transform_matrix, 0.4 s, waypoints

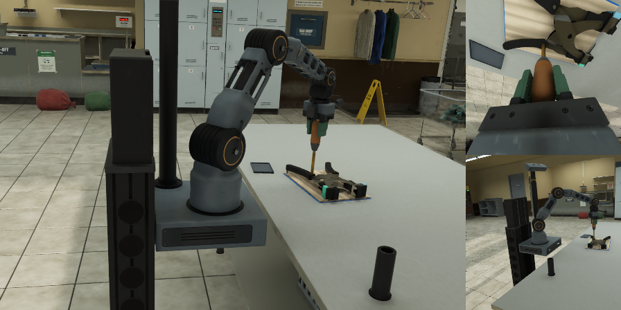R 461 311 195, 1 0 -100, 54 -84 0, 34. Base. Camera -151 -1150 567, 20 93 -29, 98 -20 5
matrix: 0.839 0.543 0.005 0.461 0.543 -0.839 0.004 0.311 0.006 0.000 -1.000 0.195; gripper: 0.034
base: 0.000 0.000 0.000

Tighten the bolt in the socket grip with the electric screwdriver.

matrix: 0.840 0.543 0.001 0.461 0.543 -0.840 0.003 0.311 0.002 -0.002 -1.000 0.189; gripper: 0.024
